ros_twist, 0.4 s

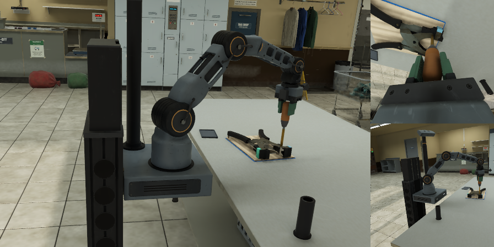R 565 194 199, 0 1 -100, 55 -83 0, 34. Base. Camera -151 -1150 567, 20 93 -29, 98 -20 5

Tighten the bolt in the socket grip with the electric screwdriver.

twist: {linear: {x: -0.001, y: 0.000, z: 0.016}, angular: {x: 0.00, y: 0.00, z: 0.00}}
gripper: {position: 0.024}
cmd_vel: {linear: {x: 0.000, y: 0.000}, angular: {z: 0.000}}
